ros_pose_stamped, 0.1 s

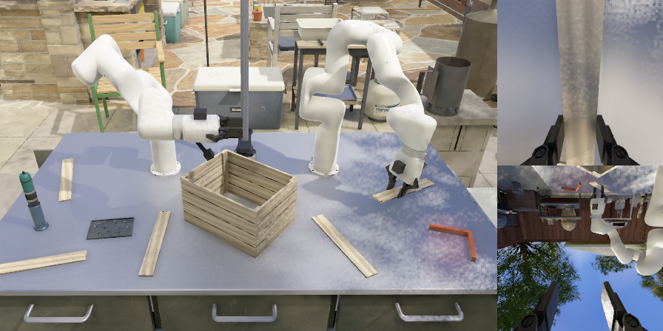R 449 -26 394, -1 100 0, -100 -1 0, 58. L 320 545 85, 0 -16 -99, 84 54 -8, 42. Camera 1581 5 976, -85 1 -53, 1 100 0
right_pose: {position: {x: 0.4485, y: -0.0261, z: 0.3941}, orientation: {x: -0.502, y: 0.498, z: 0.501, w: 0.499}}
right_gripper: {position: 0.0580}
left_pose: {position: {x: 0.3205, y: 0.5447, z: 0.0851}, orientation: {x: 0.476, y: 0.876, z: -0.069, w: 0.038}}
left_gripper: {position: 0.0415}

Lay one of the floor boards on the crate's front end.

right_pose: {position: {x: 0.4484, y: -0.0158, z: 0.3933}, orientation: {x: -0.501, y: 0.500, z: 0.499, w: 0.500}}
left_pose: {position: {x: 0.3370, y: 0.5020, z: 0.1178}, orientation: {x: 0.362, y: 0.920, z: -0.144, w: 0.054}}
left_gripper: {position: 0.0330}
